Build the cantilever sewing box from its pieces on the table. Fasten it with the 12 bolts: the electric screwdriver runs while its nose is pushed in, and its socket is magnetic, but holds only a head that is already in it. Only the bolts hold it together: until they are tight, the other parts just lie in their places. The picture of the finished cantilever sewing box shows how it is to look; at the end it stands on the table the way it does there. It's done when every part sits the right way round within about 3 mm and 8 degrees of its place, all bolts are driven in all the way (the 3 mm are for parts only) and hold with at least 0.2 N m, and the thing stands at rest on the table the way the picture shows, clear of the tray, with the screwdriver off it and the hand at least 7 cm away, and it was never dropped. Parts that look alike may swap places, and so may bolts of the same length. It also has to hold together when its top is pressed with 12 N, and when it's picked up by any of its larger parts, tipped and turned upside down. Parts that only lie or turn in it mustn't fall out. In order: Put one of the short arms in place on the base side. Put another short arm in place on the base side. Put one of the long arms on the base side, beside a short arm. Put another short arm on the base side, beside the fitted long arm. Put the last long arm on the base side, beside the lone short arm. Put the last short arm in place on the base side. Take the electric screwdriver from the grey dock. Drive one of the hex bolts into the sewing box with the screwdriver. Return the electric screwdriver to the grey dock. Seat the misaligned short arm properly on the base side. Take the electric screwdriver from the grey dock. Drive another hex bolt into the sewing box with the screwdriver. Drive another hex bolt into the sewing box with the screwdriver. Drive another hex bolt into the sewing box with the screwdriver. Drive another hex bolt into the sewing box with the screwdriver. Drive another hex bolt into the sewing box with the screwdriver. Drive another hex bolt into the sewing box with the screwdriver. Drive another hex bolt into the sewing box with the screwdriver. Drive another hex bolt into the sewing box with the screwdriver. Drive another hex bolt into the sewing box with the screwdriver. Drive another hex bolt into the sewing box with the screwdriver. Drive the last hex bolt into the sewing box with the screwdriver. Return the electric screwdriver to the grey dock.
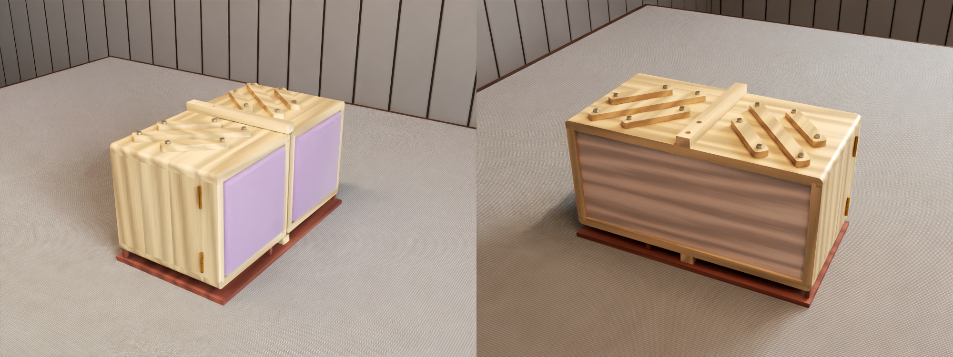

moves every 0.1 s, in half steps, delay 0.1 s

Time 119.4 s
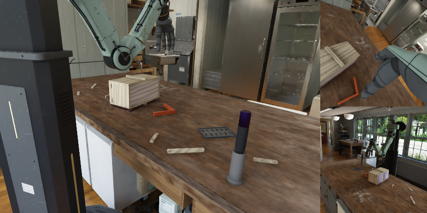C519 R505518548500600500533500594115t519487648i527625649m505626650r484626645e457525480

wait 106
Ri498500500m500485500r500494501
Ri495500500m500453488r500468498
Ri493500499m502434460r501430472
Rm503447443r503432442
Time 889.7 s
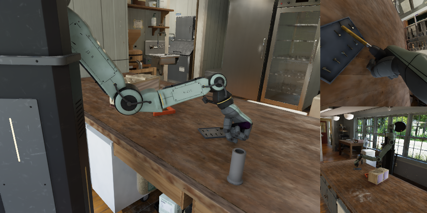C519 R578604439488591459597520516000t544576623i527548579m507548578r487543573e474557434

R500490493
R501488491
R501490491
R501492491
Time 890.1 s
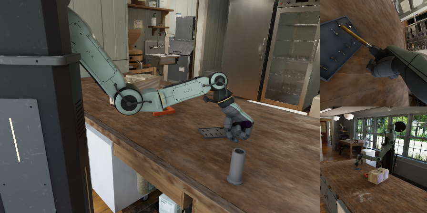C519 R578602437488590459597520516000t544575624i527548579m507548578r487543573e474557434

hold
R499498497
hold
R500498500
Ri501508490
Rm501507491
hold
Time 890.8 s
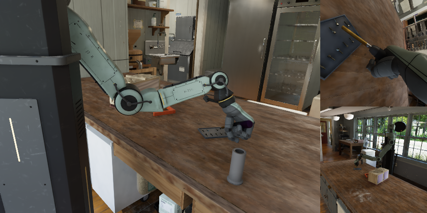C519 R578602436488590459597520516000t544575624i527548579m507548578r487543573e474557434

hold
hold
hold
hold
Rm500507491
hold
hold
Rr500509494
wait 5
Rr499508493
hold
hold
Rm500507492
hold
Ri500508490
hold
hold
hold
hold
Ri501507490
hold
hold
Rr499509494
Ri502507490m499507491
hold
hold
Rm500507491
hold
hold
hold
hold
Ri501508490
hold
Rm501507491r499508493
R498496499
R481490493500500504500
R459482486498502511500
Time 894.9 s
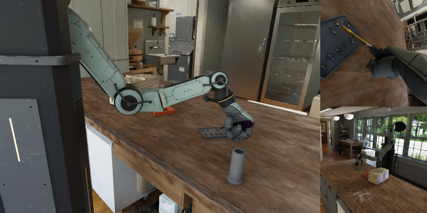C519 R578601436488590459597520516000t544575624i527548579m507548579r487543573e474557433

R442474480497504517500
R432470477497504520500
R444486479498504518500m500507491
R465506485499504513500
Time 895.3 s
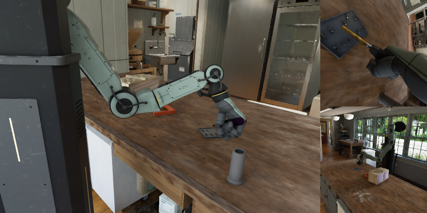C519 R564596431477587457594531514000t544575624i527548579m507548578r487543572e470559432

R484518492
R494518499
R499512502
hold
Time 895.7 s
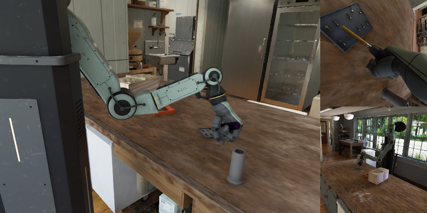C519 R561600430472586457593536512000t544575624i527548579m507548578r487543572e469560431

hold
R500496500
hold
hold
hold
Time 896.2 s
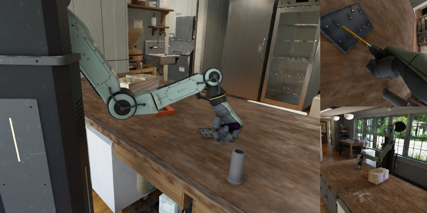C519 R561600430472586457593536512000t544575624i527548579m507548578r487543572e469560432

Ri500508490
hold
hold
hold
Rm500507491
Ri501508490
hold
Rr499509494
Ri502507490
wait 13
Ri501508490
hold
Rm500507492
hold
hold
Rr499508493
hold
hold
R500500500
R501504503502498497500
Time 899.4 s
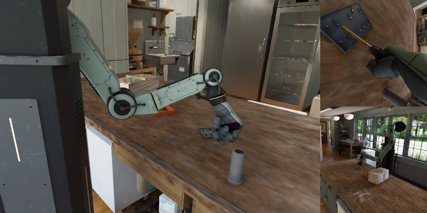C519 R561600430472586457593536512000t544575624i527548579m507548579r487543572e469560432

R500510504503498492500
R499514506503498488500m500507491
R500514504502496489500
R499510502
